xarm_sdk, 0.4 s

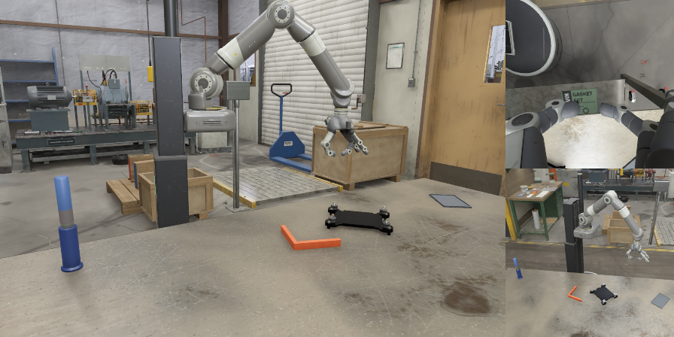R 610 -111 129, 0 0 -100, 99 11 0, 30, tips 0 -28 158, 30 125 157, 0 26 160, -30 125 157. Base. Camera -186 -1513 426, 27 94 -22, 96 -28 0
arm.set_servo_cartesian([609.9, -110.6, 129.3, -179.8, 0.0, 96.0])
arm.set_gripper_position(168)
arm.move_thumb(0.0, -27.7, 157.8)
arm.move_index(30.3, 124.9, 156.6)
arm.move_middle(0.0, 25.6, 160.1)
arm.move_ring(-30.3, 124.7, 157.1)
base.move(0.0, 0.0, 0.0)

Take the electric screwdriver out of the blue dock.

arm.set_servo_cartesian([606.0, -130.2, 129.3, -180.2, -0.2, 94.4])
arm.set_gripper_position(170)
arm.move_thumb(0.0, -27.6, 157.8)
arm.move_index(30.3, 124.9, 157.2)
arm.move_middle(0.0, 25.7, 160.0)
arm.move_ring(-30.3, 124.9, 156.9)
base.move(16.2, -1.8, -12.6)
